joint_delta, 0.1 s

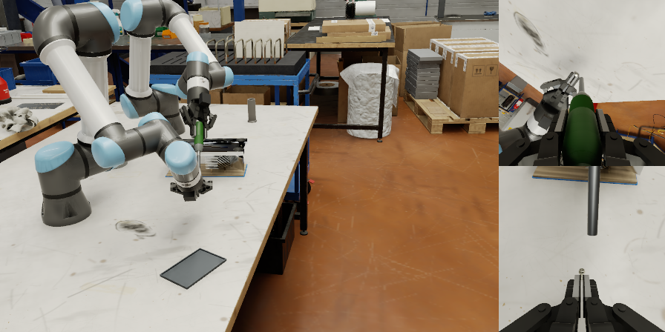R joints -30 12 121 98 60 36, 478 -363 82, -19 68 -70, 97 26 0, 2. L joints 39 21 106 165 66 9, 443 -189 219, 19 -68 -71, 66 62 -42, 30. Camera 982 -1584 703, -24 89 -38, 97 24 -4

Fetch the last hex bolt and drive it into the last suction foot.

R505492503490490499498 L505522492523502507470
